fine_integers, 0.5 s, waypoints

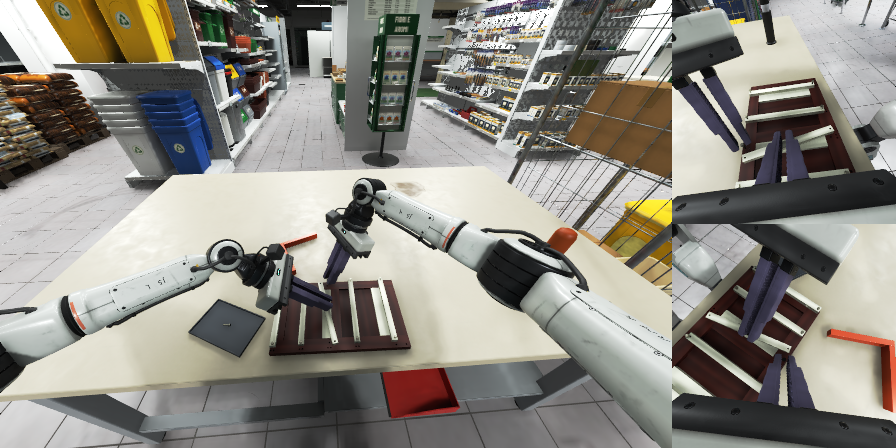R 553 -17 37, -16 37 -92, 90 43 1, 11. L 474 -3 38, -1 -74 -67, -100 1 0, 8. Base. Head -4 38. Camera 156 -6 529, 79 -5 -61, -7 -100 0
55272,-1734,3668,-14790,-23584,-3250,1065,47438,-292,3817,17108,-17319,7600,780,0,0,0,-683,6622

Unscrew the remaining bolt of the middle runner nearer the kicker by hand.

55223,-1876,3250,-16128,-20974,-4700,1065,47405,-267,3316,17107,-17326,7587,900,2,-8,-2,-685,6622
